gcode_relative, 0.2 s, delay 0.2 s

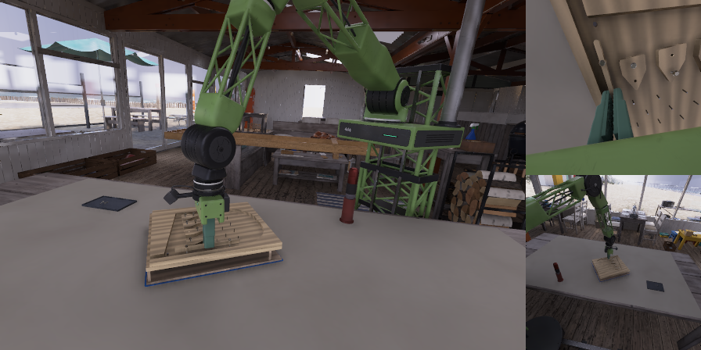R 879 220 46, 0 0 -100, -12 -99 0, 5. Base. Camera 1036 752 379, -46 -85 -26, -88 47 5

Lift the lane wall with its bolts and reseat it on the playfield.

G91 G1 X0.1 Y0.0 Z-2.1 A0.0 B0.0 C0.0 S0.0
